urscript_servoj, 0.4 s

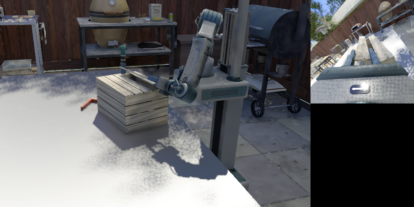R joints -69 58 -17 87 -47 105 -10, 427 273 234, 28 -96 -2, -87 -24 -44, 42. Torso joints 528. Base. Camera 855 1555 662, -30 -88 -37, -95 31 2
servoj([-1.2029, 1.0089, -0.2908, 1.5175, -0.8165, 1.8343, -0.1698])
rq_move(157)
set_torso([0.528])
set_base([0.000, 0.000, 0.0000])

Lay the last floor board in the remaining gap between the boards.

servoj([-1.1644, 1.0061, -0.2309, 1.5467, -0.8398, 1.8485, -0.4676])
rq_move(180)
set_base([0.000, 0.000, -0.0002])
